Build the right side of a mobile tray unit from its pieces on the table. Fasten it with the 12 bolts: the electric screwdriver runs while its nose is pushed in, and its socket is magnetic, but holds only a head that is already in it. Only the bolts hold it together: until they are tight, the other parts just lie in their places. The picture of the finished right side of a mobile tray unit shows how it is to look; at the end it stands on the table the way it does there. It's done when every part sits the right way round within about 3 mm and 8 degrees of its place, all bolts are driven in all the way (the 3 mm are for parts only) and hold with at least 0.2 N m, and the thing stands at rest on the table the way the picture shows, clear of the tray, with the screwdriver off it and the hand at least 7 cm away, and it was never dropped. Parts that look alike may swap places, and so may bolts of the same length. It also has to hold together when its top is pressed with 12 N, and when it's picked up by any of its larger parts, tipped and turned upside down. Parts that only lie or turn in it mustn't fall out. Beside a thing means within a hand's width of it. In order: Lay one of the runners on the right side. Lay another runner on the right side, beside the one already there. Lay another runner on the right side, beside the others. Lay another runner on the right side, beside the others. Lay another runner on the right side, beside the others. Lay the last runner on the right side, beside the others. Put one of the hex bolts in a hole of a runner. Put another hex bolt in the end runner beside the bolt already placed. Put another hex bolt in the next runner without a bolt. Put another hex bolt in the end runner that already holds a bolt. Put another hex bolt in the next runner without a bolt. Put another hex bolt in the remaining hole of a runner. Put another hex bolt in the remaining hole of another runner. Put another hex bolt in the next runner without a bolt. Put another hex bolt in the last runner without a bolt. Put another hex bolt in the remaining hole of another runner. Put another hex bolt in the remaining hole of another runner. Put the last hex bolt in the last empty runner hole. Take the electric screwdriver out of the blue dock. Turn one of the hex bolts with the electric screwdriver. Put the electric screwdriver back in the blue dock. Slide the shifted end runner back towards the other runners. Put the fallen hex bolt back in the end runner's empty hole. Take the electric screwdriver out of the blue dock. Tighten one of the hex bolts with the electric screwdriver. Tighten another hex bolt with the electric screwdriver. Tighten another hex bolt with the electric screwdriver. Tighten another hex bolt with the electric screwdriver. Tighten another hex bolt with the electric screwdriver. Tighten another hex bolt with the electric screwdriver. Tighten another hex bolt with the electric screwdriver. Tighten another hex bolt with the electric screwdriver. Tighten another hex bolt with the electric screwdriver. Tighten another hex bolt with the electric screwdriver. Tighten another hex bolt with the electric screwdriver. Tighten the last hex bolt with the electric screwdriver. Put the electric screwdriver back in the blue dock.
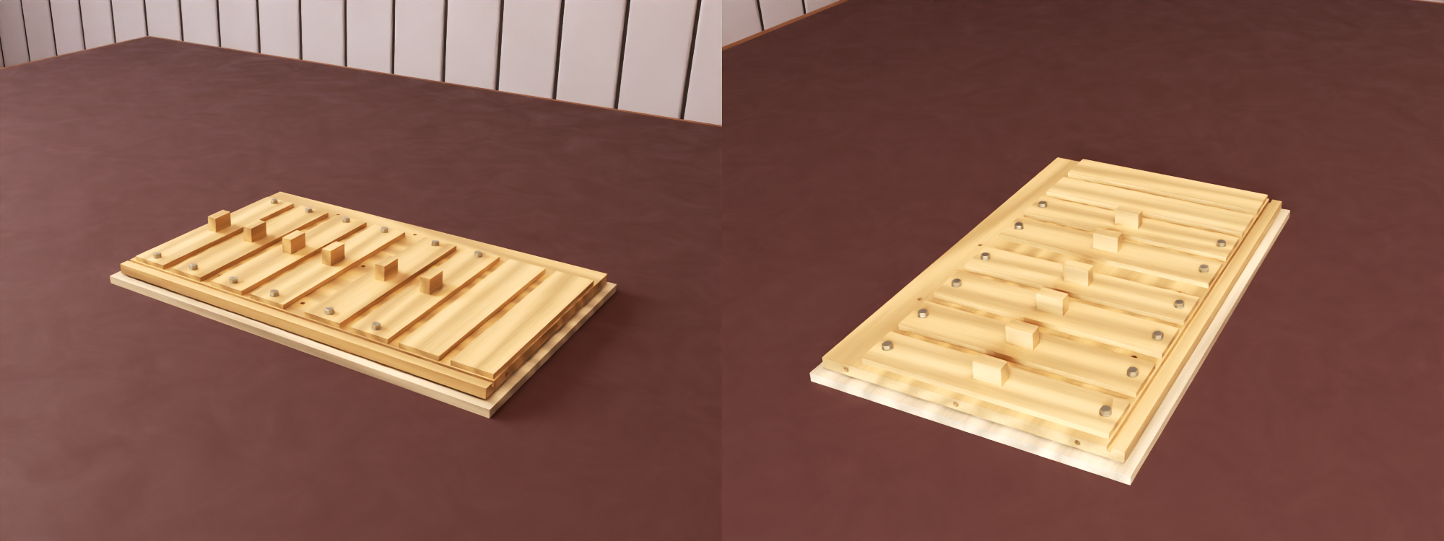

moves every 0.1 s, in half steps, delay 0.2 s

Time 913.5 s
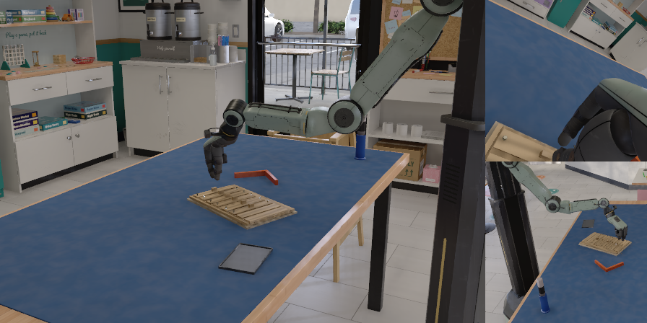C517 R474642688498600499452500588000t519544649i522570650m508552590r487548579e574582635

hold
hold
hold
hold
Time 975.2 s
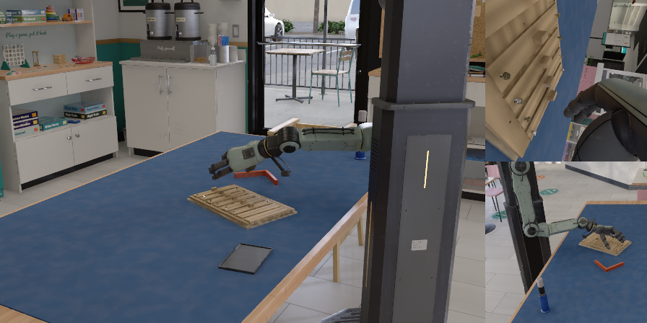C517 R490645699466558574409499459108t519492648i530617650m508620650r487549580e621600674

R573476551466532490500t500511500i500490500m500489500
R580474555462534489500t500511500i500489500m500489500
R580472557461534492500t500511500i500495500m500490500
R580474557462534494500t500504500i500495500m500495500
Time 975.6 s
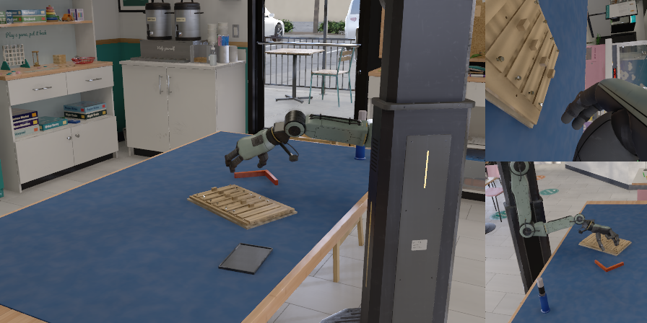C517 R504641708483575564403498477081t520505649i530604650m508606650r487549580e628600673

R578478556463534496500t500503500m500497500
R574482553466532499500i500499500
R568486549469528499500t500510500i500496500m500495500r500500498
R565488549470526501500t501518498i500491499m500491498r500500496
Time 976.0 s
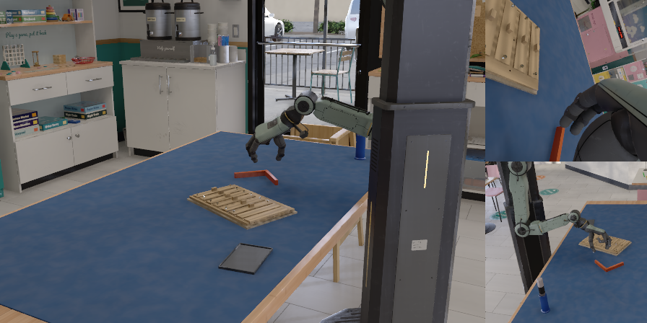C517 R522636719499592540400498502064t520514649i530596650m508597650r487549580e632599669

R563490548470526503500t499500500i501500500m500501500r500500499
R561490544473526504500t500494500r500500502
R561492544474526506500m500505501
R561492544474524506500i500502500
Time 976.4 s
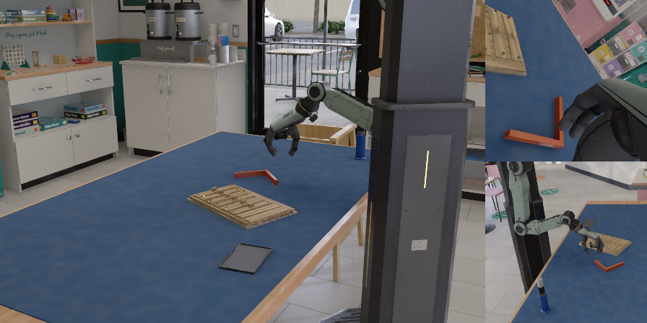C517 R537633728501599516402498522045t520526648i530590649m508591649r487549577e631599664

R561492544475524508500
R561494544475524508500t500499500
R563496543476524509500
R562496541477524511500
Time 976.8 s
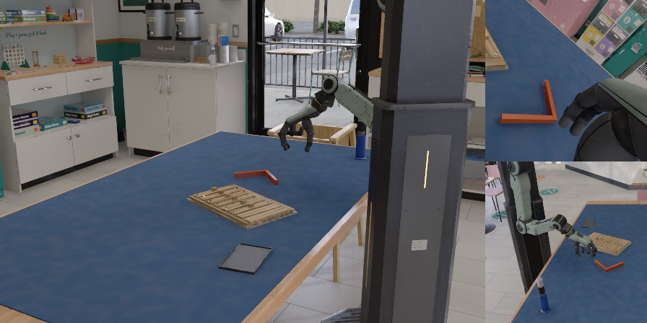C517 R550630736496600496408497540059t520517648i531595650m508596650r487549580e627599661

R564494540477522511500
R565492542477524511500
R565492544477524513500
R569492542476524516500
